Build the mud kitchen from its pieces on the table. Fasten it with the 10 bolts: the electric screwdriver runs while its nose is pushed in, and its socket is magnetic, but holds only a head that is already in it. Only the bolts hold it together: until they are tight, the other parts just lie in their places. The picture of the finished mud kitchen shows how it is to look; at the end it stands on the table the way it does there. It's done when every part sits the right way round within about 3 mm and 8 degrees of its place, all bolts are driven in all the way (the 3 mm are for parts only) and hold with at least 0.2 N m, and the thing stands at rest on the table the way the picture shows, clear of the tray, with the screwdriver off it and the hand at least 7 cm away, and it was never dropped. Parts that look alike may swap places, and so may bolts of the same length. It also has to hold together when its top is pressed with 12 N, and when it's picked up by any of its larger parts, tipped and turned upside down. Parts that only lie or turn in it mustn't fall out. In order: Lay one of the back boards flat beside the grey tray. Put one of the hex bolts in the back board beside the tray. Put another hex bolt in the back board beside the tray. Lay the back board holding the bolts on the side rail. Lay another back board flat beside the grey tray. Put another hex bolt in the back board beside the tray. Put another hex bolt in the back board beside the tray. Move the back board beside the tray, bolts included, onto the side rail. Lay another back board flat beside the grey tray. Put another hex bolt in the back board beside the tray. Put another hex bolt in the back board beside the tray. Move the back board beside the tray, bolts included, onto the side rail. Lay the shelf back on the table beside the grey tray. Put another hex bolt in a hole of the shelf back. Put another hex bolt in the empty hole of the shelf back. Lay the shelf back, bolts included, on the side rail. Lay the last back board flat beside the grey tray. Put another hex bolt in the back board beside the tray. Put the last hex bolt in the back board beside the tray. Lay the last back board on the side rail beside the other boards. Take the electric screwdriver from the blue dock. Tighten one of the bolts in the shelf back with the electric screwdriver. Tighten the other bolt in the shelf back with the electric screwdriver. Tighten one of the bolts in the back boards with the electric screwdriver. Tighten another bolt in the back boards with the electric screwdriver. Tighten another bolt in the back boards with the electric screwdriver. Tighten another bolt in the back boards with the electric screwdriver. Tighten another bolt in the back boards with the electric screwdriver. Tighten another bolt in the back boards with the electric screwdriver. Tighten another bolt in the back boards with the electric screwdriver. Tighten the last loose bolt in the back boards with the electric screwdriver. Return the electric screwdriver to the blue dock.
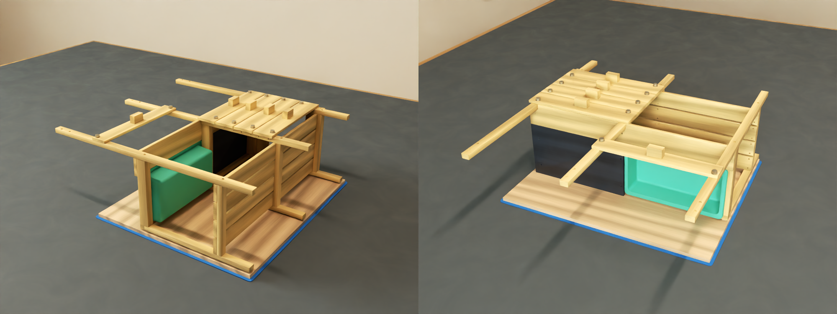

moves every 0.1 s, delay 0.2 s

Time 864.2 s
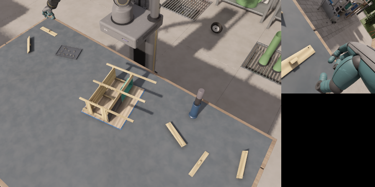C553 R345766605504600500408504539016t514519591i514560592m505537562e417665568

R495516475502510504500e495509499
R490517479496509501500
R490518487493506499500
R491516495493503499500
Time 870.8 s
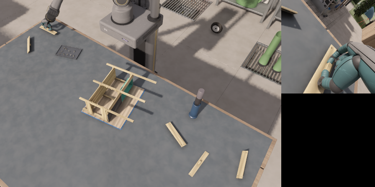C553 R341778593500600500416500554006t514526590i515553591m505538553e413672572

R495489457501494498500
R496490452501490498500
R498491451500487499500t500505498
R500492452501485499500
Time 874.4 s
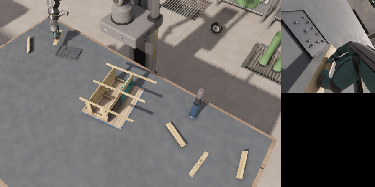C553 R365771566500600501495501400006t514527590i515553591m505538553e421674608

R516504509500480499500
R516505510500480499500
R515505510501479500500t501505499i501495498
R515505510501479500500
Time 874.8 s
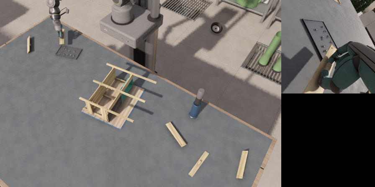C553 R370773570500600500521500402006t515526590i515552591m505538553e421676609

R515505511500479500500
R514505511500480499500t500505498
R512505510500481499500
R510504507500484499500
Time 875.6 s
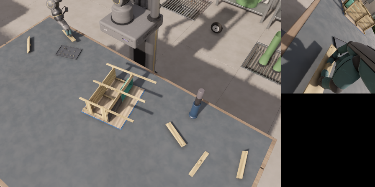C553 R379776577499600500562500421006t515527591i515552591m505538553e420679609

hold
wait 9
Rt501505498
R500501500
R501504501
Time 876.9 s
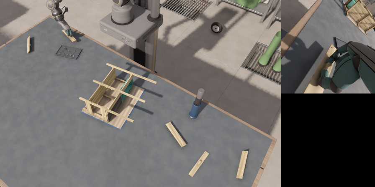C553 R379776577500600501563501422006t515527591i515552591m505538553e420679608

R501507502500501500500
R502510502
R502510502501501501500
R501509502501501501500
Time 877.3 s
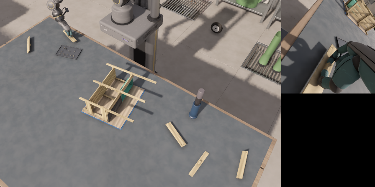C553 R379778577500600501562501422006t515527591i515552591m505538553e419680608

R500507501
R500506499
R500504498
R500502498
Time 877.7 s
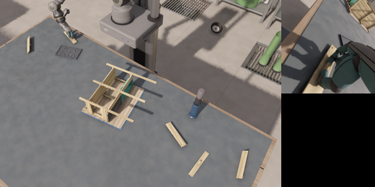C553 R380781578499600502561502421006t515527591i515552591m505538553e419682609

R500501499
Ri500496498
Rt500502499i500498499
Rt500499500i501500500
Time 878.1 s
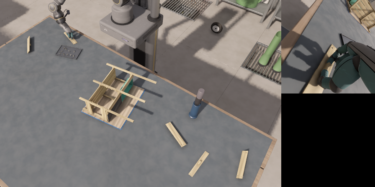C553 R380782578499600502561502421006t515527591i515552591m505538553e419683609

Ri500501500
Rt500498500i500502500
Rt500498500i500502500
Rt500496501i500504500
Rt499495500i499505500m500499504
Rm500500505
Rm500500505
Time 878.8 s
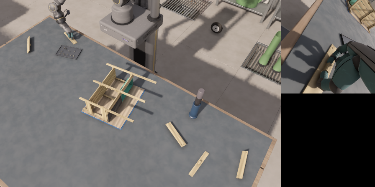C553 R380782578499600502561502421012t515523591i515556591m505538553e419683609

Rm500500505
R500497500m500500504
R500493500m500499504
R500486499
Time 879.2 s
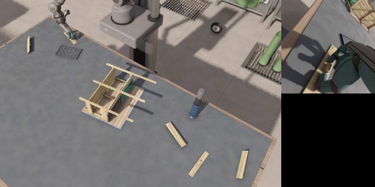C553 R380782578499600502561502421016t514520591i514559591m505537559e419683609

R501481499m500500501
R501480499
R501484499
R500490499
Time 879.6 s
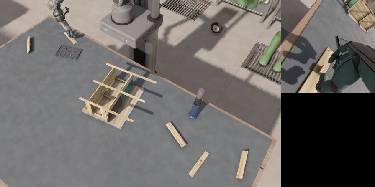C553 R380777577499600502561502421016t514519591i514560591m505536562e420679609

hold
hold
hold
hold
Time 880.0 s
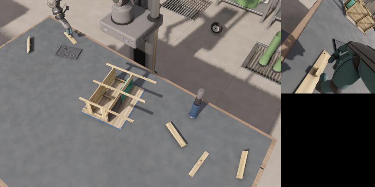C553 R380774577499600502561502421016t514519591i514560591m505537562e421676609

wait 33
R499499497500501500500t500501500i500499500
R497497493500504499500t500504499i500497499m500500499
R495494486501508498500t501507498i501494498m500500497
R492492477501514496500t501512496i501490496
R490490470502518495500i501491497m500500497
R489489466501520494500t501511496i502490497m500500497
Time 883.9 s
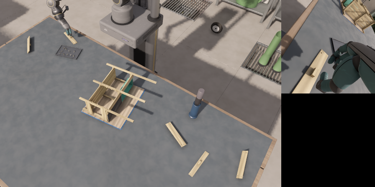C553 R380773576499600502559502419013t514521590i514558591m505537562e421676608

R489489466501520495500t501506498i501495499
R490488465501520495500t501506498i501495499m500500497
R490488465501520495500t499492504i498506504m500500502
R491488465501520494500t499492504i498506504m500500505
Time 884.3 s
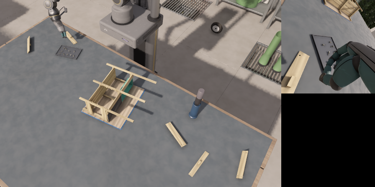C553 R377770565507600503540500408000t515534586i516546587m505537558e419674604

R491489468500519495500
R493492475500515496500m500500502
R495495483500510497500m500500502
R497498491500505499500
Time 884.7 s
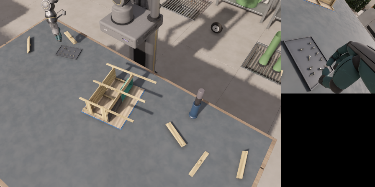C553 R373765552515599502513500401003t514528590i515551591m505537561e418671599

hold
hold
hold
hold
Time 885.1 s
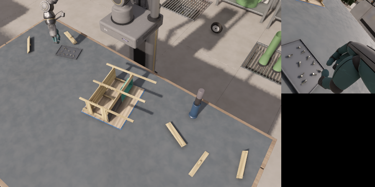C553 R372764547517598501503500400005t514527590i515552591m505536562e418671597

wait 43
R501502498502502499500
R505508493506506498500
R509516488511512498500
R513522485516520498500
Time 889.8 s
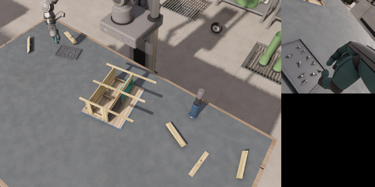C553 R372764547518598501503500400005t514527590i515552591m505536562e418671597

R515525485520527501500
R515524489521533505500
R512518494519537510500
R507508500515540515500
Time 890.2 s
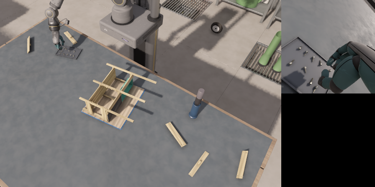C553 R377771543521597514481518404005t514527590i515552591m505536562e417666588

R501497503509540520500
R497487505502537523500e525475460
R496480505497531523500
R496478503494524521500e523483477
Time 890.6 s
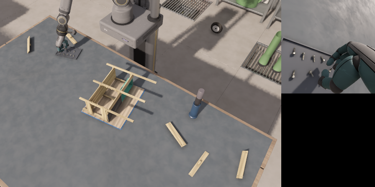C553 R380775543513596523430525434005t514527590i515552591m505536562e423656571

R497481502494517516500
R497488501496510510500e511493489
R499494501
hold
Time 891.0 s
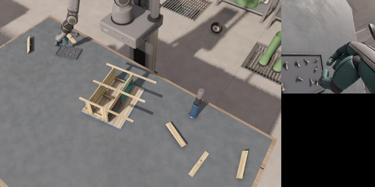C553 R379768544496599515411503455005t514527590i515552591m505536562e431650562

R500500500
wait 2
R500501500
R500506500
R500513499
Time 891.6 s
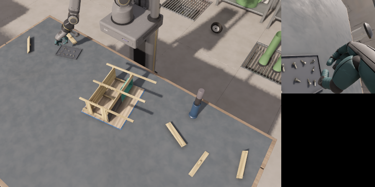C553 R378767544493599514409499458005t514527590i515552591m505536562e433649561

R500520497
R500523495
R500521493
R500516492
